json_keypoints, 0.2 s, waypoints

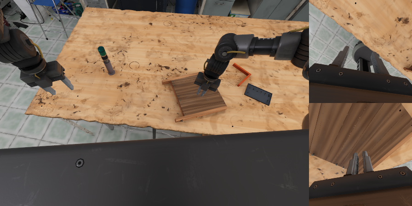R 467 -283 85, -9 5 -99, -51 -86 0, 13. L 419 350 269, 0 0 -100, 26 -96 0, 60. Base. Camera 112 -4 724, 44 -3 -90, -6 -100 0
{"right": {"points": [478.4, -289.5, 203.9, 475.6, -268.8, 84.6, 458.7, -297.2, 84.7]}, "left": {"points": [419.2, 349.5, 388.8, 429.4, 311.4, 268.6, 408.2, 388.4, 268.9]}, "base": [0.0, 0.0, 0.000]}

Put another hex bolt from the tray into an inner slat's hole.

{"right": {"points": [449.6, -405.4, 199.7, 486.9, -410.0, 84.6, 469.5, -438.0, 84.8]}, "left": {"points": [418.7, 349.9, 388.2, 429.0, 311.8, 268.0, 407.8, 388.9, 268.4]}}
